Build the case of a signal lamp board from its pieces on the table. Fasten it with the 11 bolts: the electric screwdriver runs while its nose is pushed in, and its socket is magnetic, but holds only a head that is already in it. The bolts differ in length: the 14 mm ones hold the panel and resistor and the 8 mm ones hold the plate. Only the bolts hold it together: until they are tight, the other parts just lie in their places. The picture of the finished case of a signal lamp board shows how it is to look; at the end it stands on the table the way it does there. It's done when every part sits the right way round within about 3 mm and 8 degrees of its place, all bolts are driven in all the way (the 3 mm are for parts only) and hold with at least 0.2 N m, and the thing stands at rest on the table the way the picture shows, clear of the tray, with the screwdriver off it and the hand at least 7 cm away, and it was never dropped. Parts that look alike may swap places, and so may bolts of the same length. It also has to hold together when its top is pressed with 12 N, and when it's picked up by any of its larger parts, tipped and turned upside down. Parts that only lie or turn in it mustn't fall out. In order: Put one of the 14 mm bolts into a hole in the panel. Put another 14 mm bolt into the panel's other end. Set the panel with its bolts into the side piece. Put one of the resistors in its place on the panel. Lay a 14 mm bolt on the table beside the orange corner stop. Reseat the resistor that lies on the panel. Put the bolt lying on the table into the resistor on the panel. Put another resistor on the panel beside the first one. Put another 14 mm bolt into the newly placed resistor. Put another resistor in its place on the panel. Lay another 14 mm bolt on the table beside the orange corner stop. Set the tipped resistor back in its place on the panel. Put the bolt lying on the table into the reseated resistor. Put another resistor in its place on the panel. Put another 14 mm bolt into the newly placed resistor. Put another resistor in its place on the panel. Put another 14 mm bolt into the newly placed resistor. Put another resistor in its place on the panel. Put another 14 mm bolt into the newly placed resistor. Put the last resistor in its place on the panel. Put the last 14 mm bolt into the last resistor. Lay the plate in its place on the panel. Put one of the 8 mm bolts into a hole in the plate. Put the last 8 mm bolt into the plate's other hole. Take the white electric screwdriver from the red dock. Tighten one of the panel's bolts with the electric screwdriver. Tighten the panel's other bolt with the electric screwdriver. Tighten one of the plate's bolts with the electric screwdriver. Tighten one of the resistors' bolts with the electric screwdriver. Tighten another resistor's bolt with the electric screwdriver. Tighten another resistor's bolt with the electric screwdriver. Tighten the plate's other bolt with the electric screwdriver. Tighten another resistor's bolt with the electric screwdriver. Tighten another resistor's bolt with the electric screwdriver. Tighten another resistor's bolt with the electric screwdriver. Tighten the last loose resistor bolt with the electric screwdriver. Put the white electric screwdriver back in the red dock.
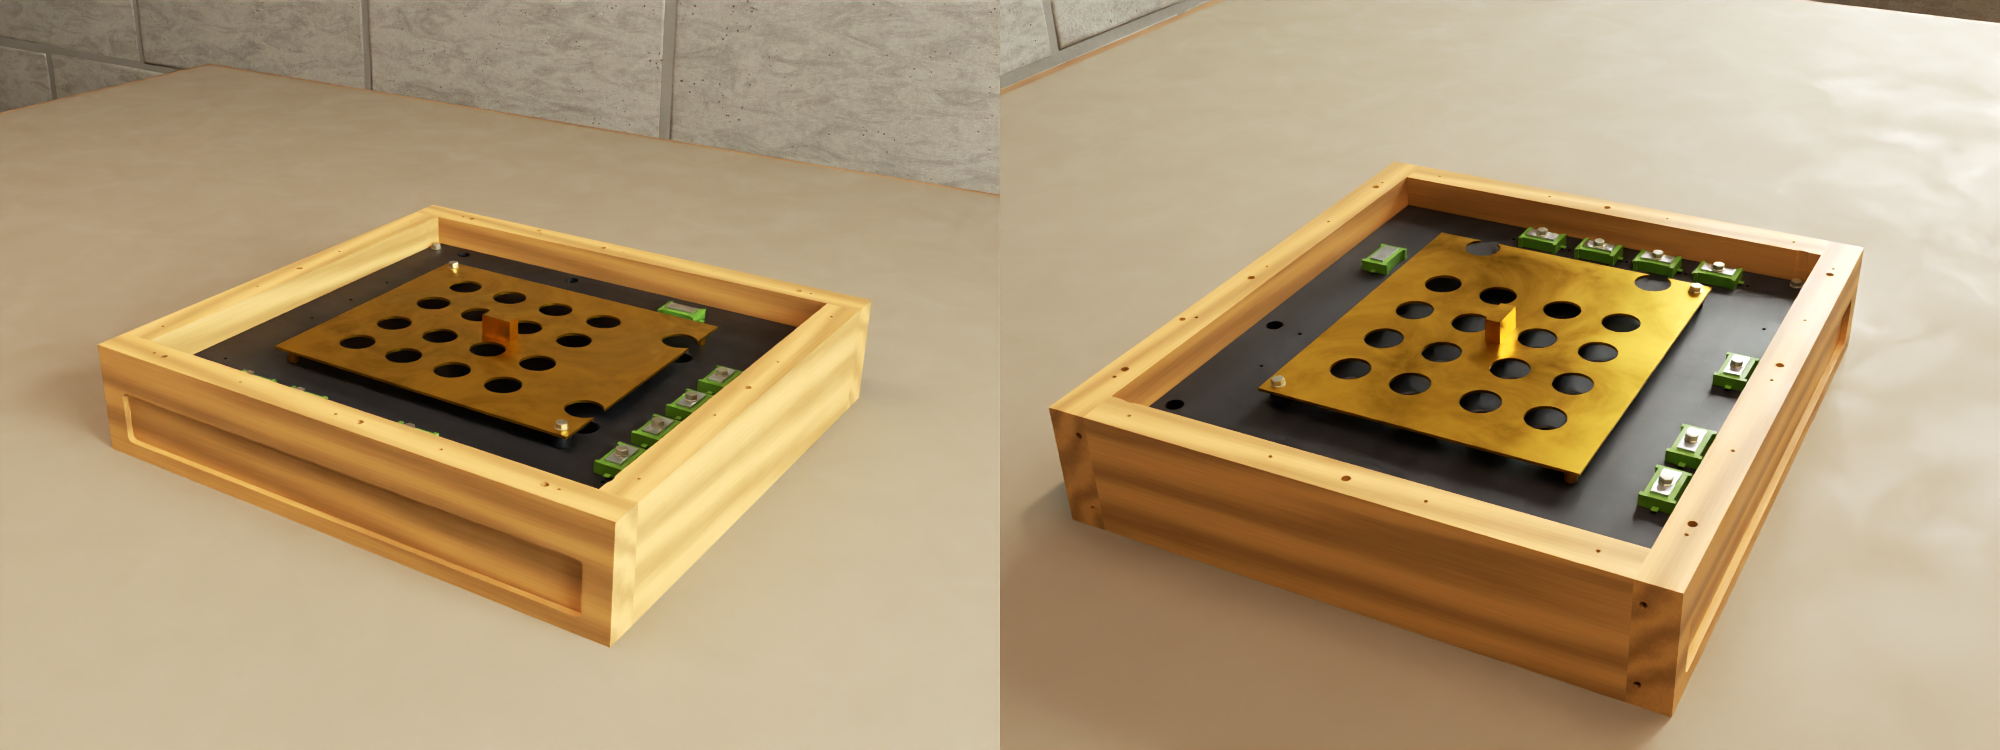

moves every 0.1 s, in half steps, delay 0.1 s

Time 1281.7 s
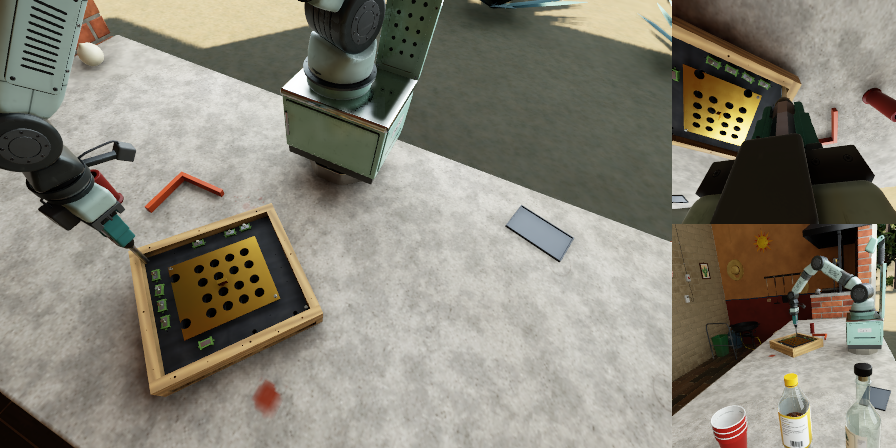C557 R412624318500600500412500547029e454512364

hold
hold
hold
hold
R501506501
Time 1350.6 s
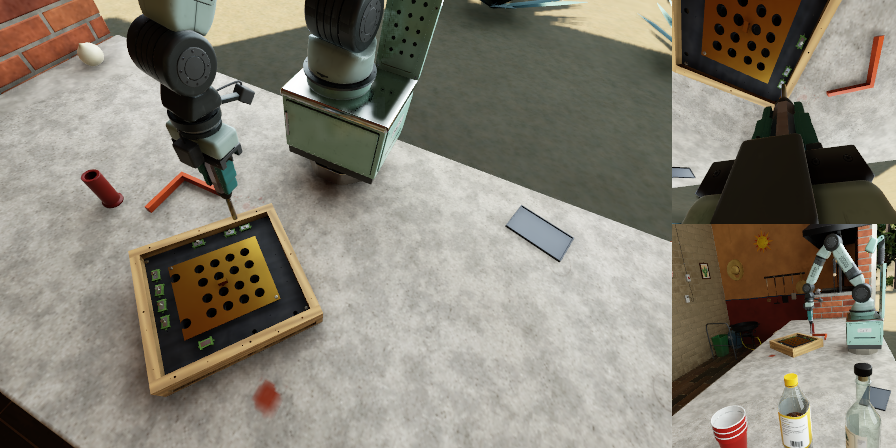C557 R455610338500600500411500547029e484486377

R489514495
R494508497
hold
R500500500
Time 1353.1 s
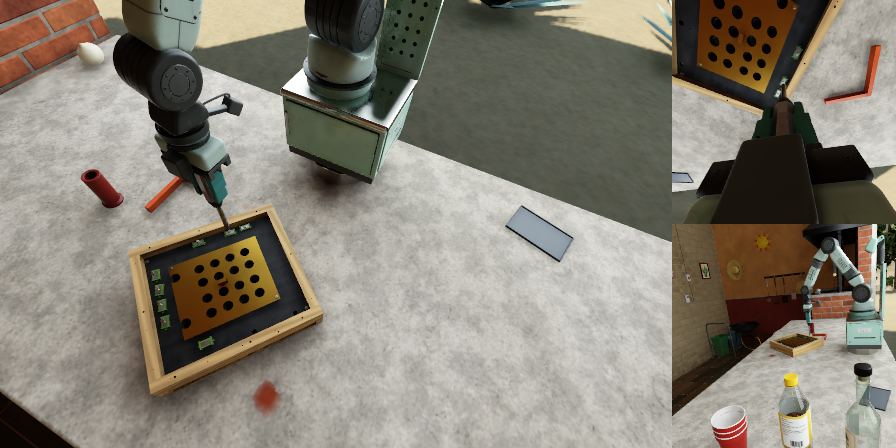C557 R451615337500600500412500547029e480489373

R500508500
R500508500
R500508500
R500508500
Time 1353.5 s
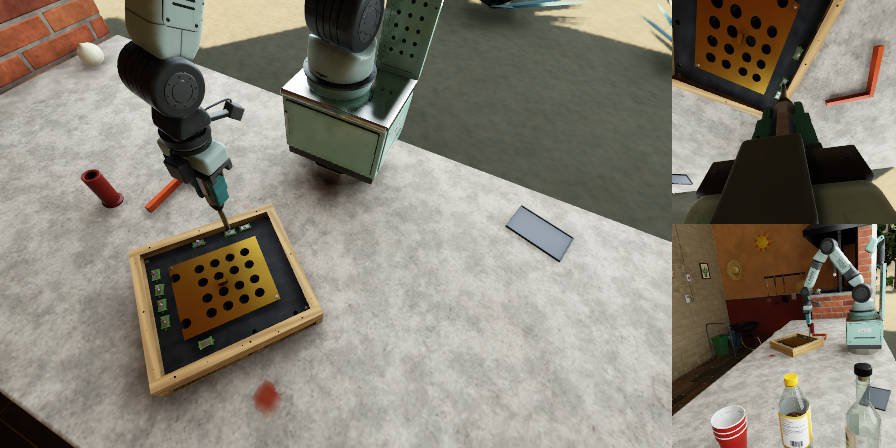C557 R451617336500600500412500547029e479490372

R500506500
R500504500
R500502500
hold
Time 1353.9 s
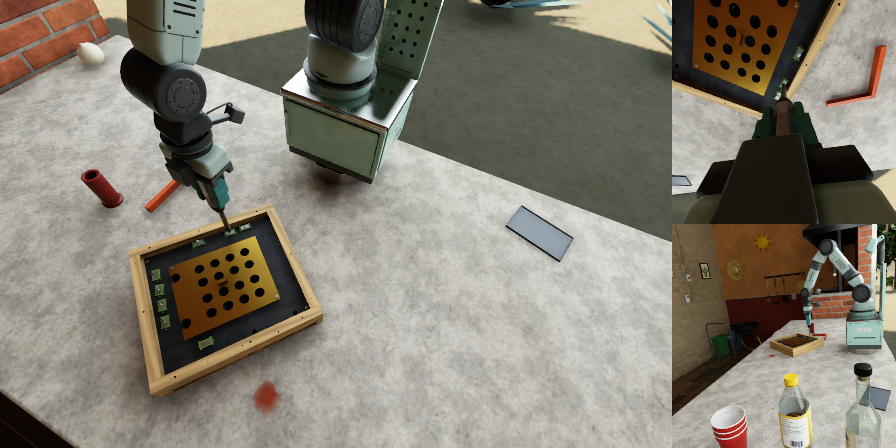C557 R452619337500600500412500547029e479491371

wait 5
R501500499
hold
R500502500
hold
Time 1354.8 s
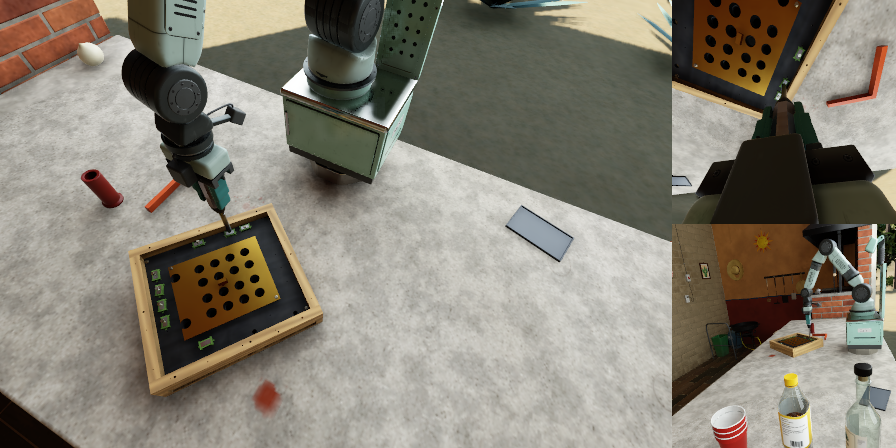C557 R452619336500600500412500547029e479491370

R500500500
R500500500
hold
R499500501
hold
R500502503
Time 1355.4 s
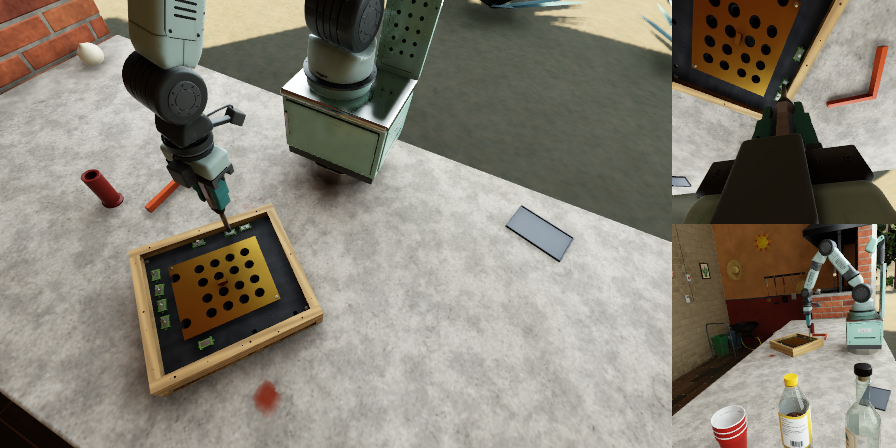C557 R451619336500600500412500547029e478491370

hold
hold
hold
R500500500
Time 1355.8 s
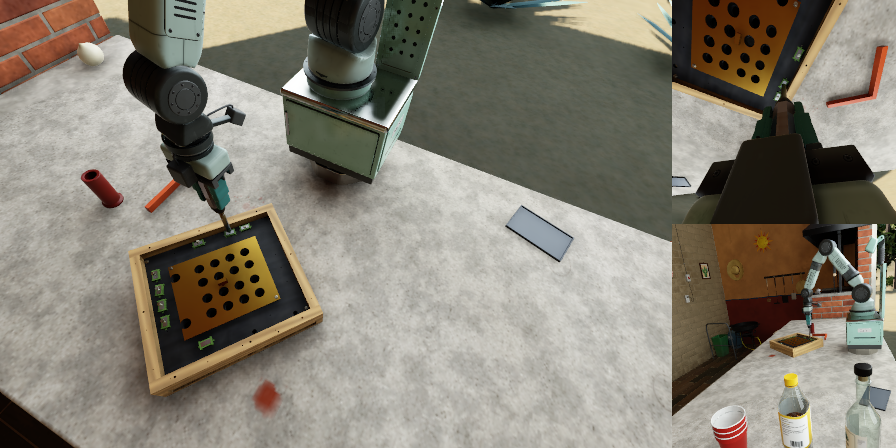C557 R451619337500600500412500547029e478491370

hold
R499500499
hold
R501500499
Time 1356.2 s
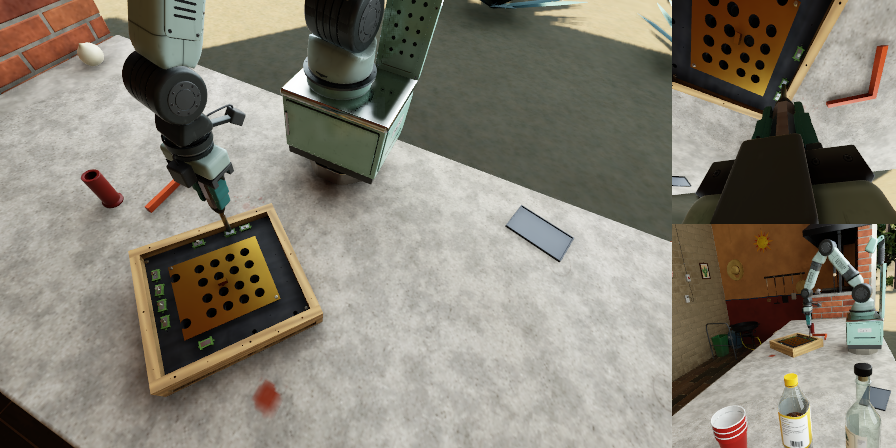C557 R451619337500600500412500547029e478491370

R503500500
R501500501
hold
R500500500
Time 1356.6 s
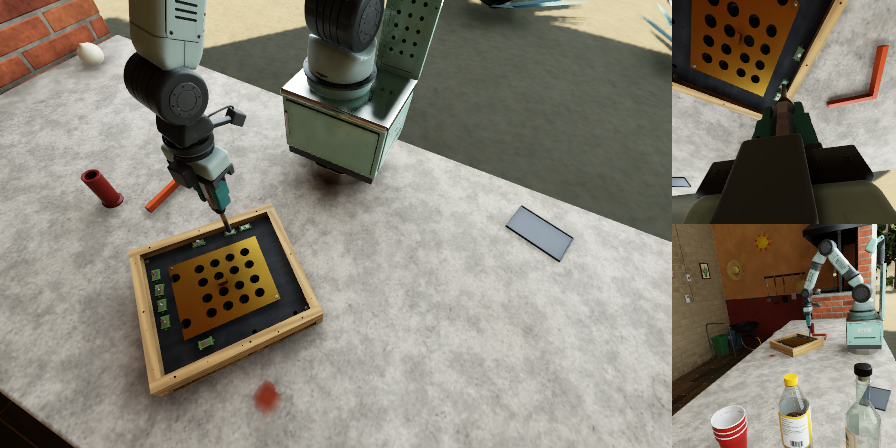C557 R452620337499600500412499547029e478492370

R500502500
hold
R500502500
hold
hold
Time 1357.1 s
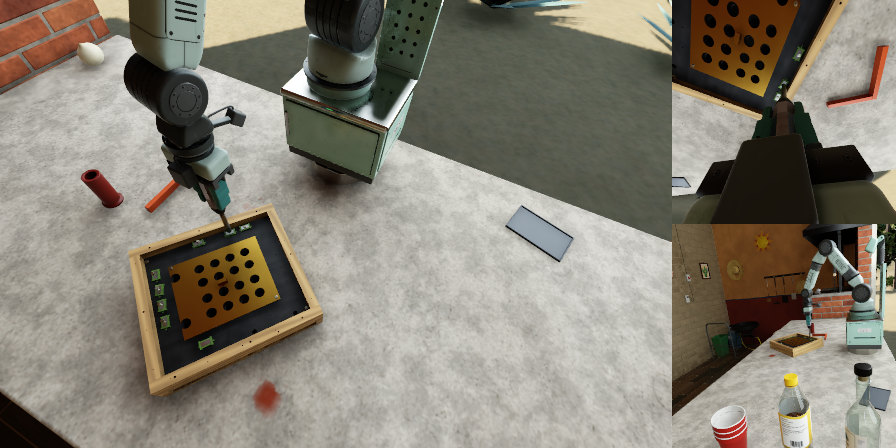C557 R451620337499600500412500547029e478492370

hold
hold
hold
hold
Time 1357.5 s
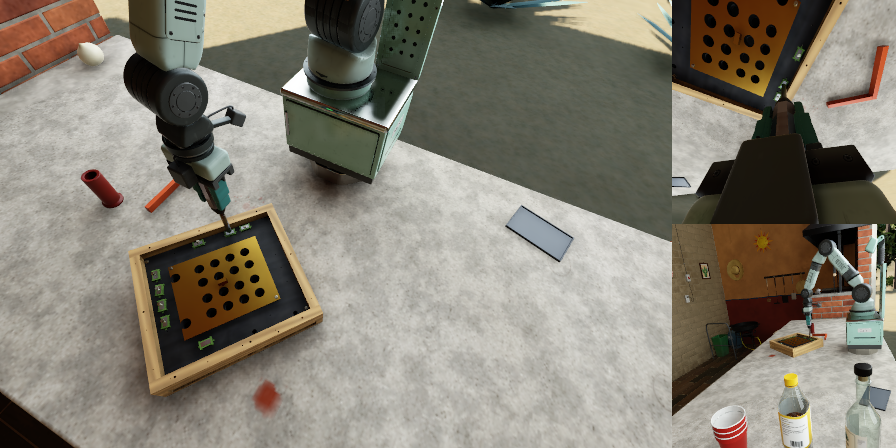C557 R451620337500600500412500547029e478492370

hold
hold
R500506500
hold
R500506500
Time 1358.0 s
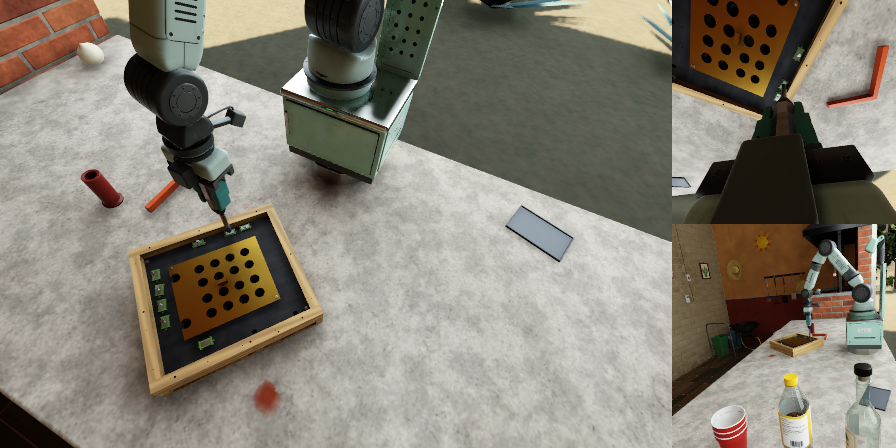C557 R451620337500600500412500547029e478492370

R500506500
hold
R500506500
R500508500
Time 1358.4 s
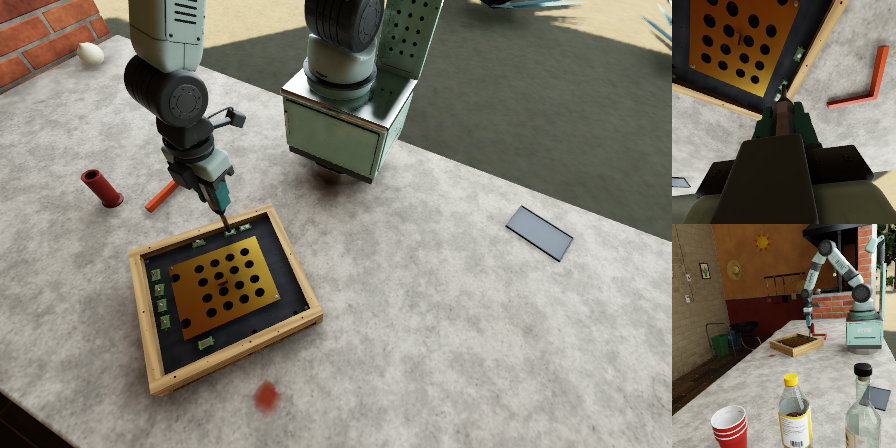C557 R451620337500600500412500547029e478492370

hold
hold
hold
R500508500
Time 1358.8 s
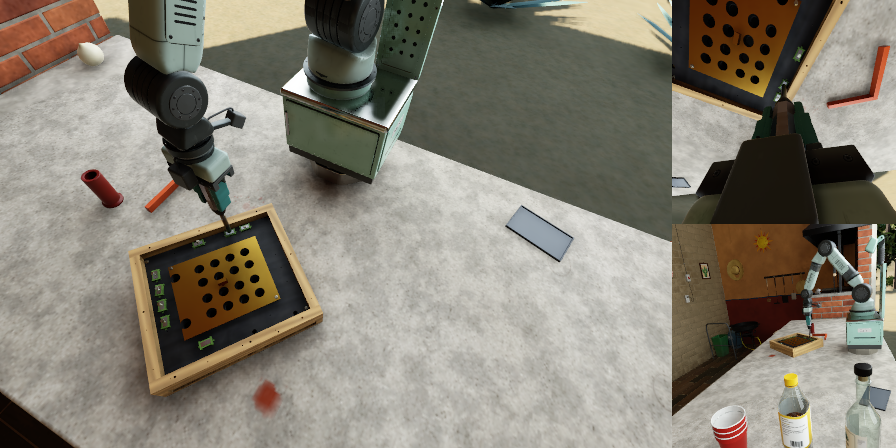C557 R451621337500600500412500547029e478492369

hold
hold
hold
hold
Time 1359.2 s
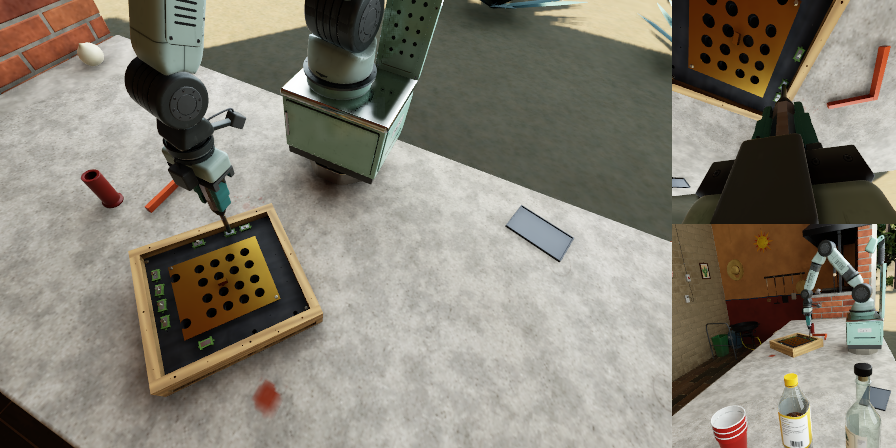C557 R451621337500600500412500547029e477492369

hold
R500508500
hold
hold
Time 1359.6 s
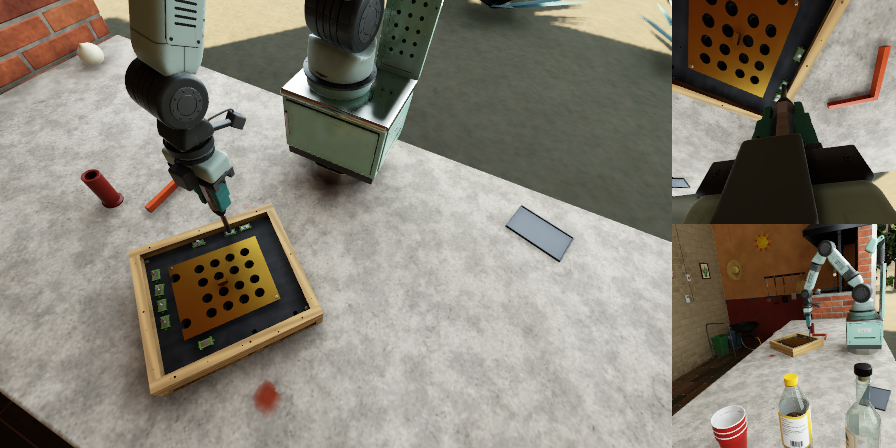C557 R451621337500600500412500547029e477492369

hold
hold
hold
hold
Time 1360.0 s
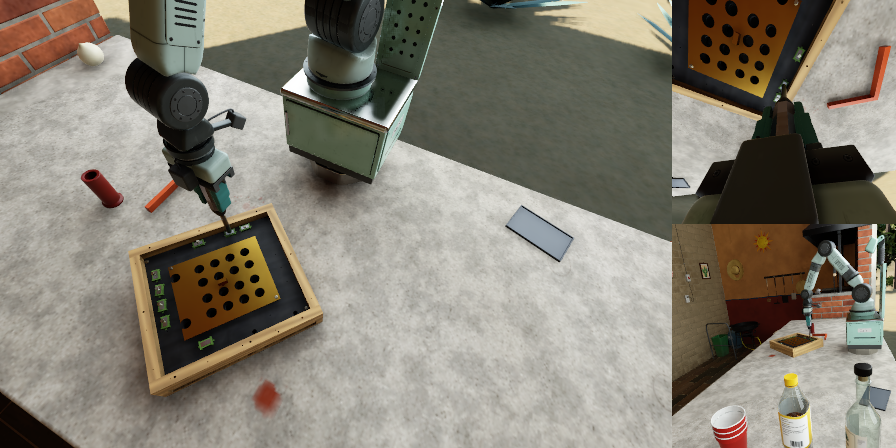C557 R451621337500600500412500547029e477493369

R500508500
hold
hold
hold
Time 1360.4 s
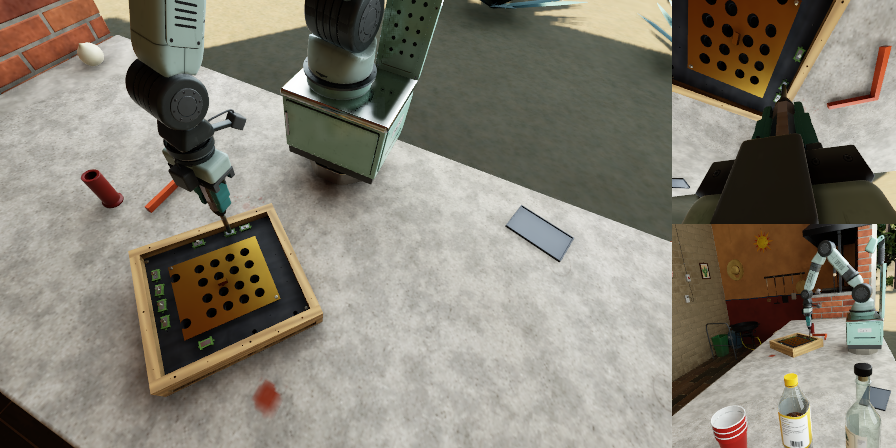C557 R451622337500600500412500547029e477493369

hold
hold
hold
R500508500
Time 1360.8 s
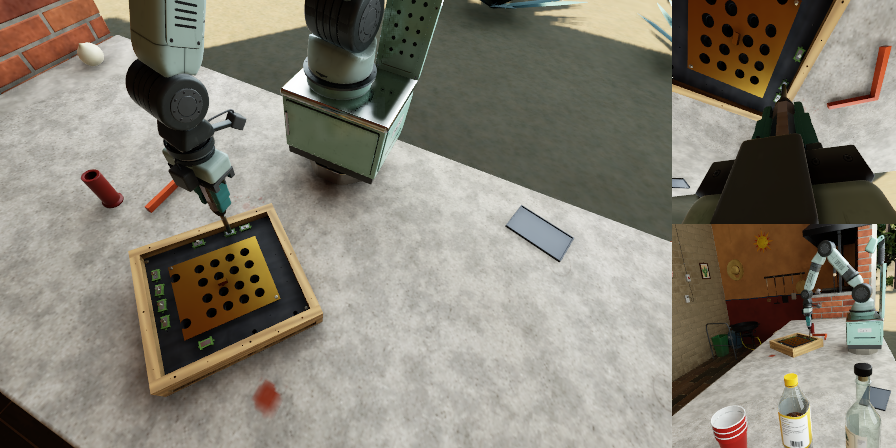C557 R451622337500600500412500547029e477493369

hold
hold
hold
hold
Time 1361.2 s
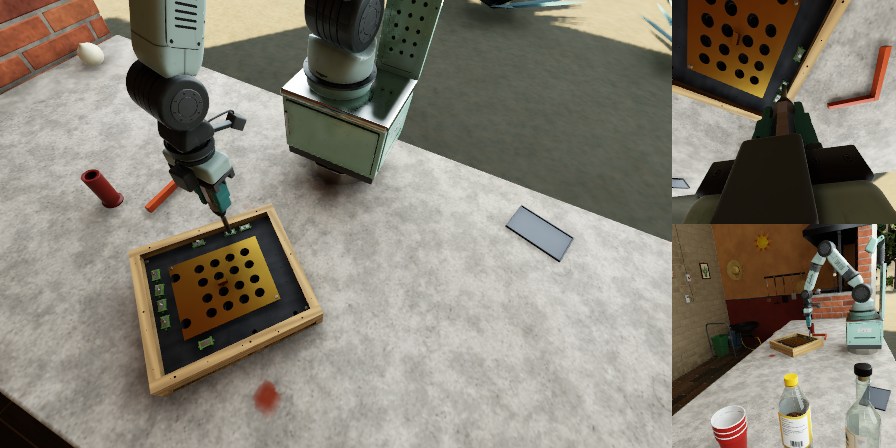C557 R451622337500600500412500547029e477493369

hold
hold
R501508501
hold
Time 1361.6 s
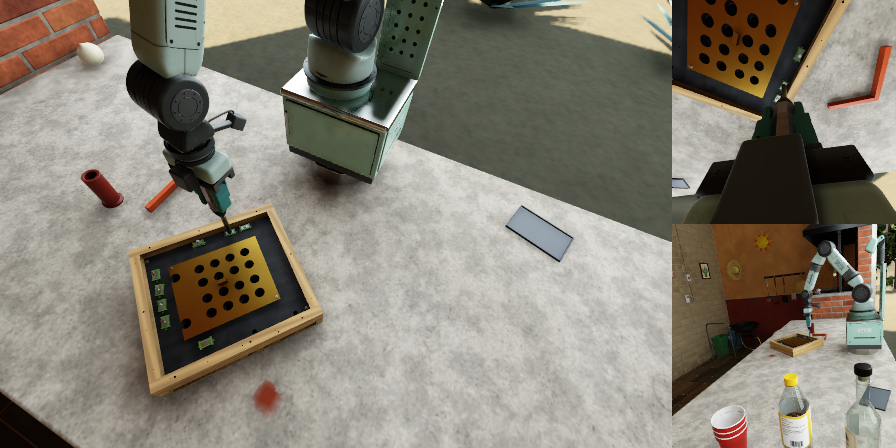C557 R451622337500600500412500547029e477493369

R500506500
R500506500
hold
hold
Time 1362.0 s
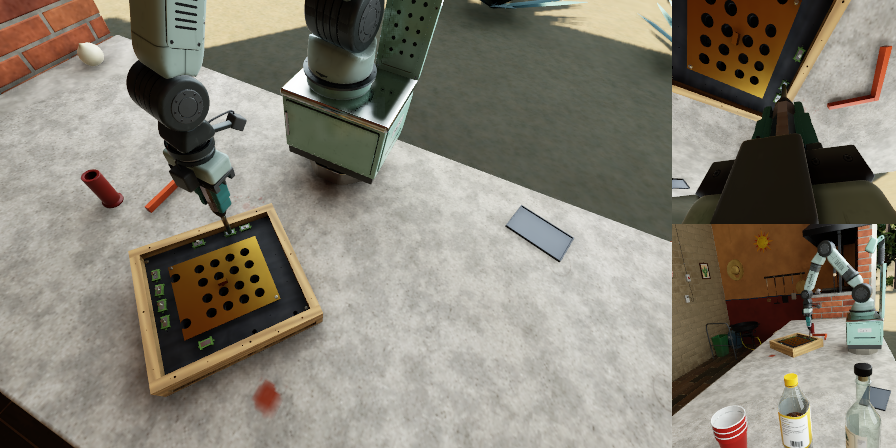C557 R451622337500600500412500547029e477493369

hold
R500508500
hold
hold
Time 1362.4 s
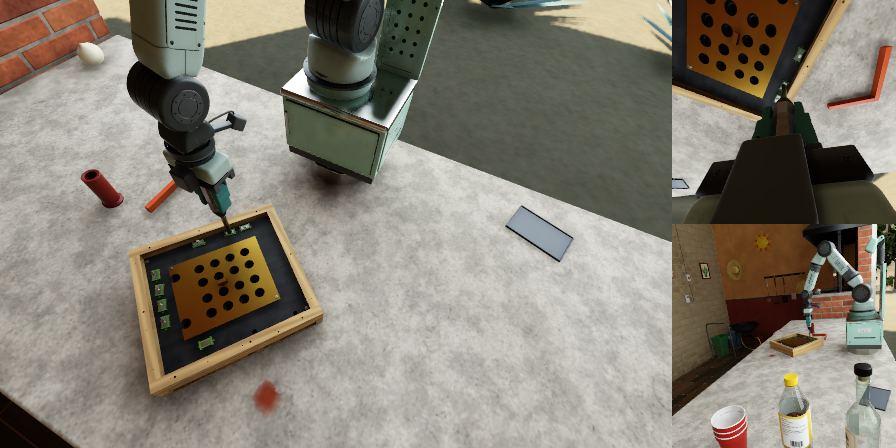C557 R451622337500600500411500546029e477493368

hold
hold
hold
hold
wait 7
